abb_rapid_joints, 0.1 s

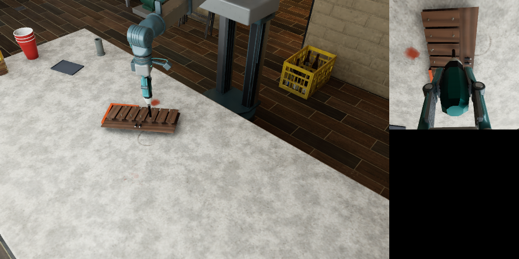R joints -18 90 188 188 0 -89 71, 849 258 182, 1 1 -100, 80 60 2, 33. Torso joints 685. Base. Camera 1465 1122 936, -52 -51 -68, -70 72 0
MoveAbsJ [-17.8,89.6,188.2,188.2,0.4,-88.8,71.0], vmax, fine, tool0;
g_MoveTo 33.3;
Set_torso [685.0];
Set_base [0.0,0.0,0.0];

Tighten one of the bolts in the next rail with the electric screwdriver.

MoveAbsJ [-17.8,89.8,187.9,187.9,0.4,-88.9,71.0], vmax, fine, tool0;
g_MoveTo 15.0;
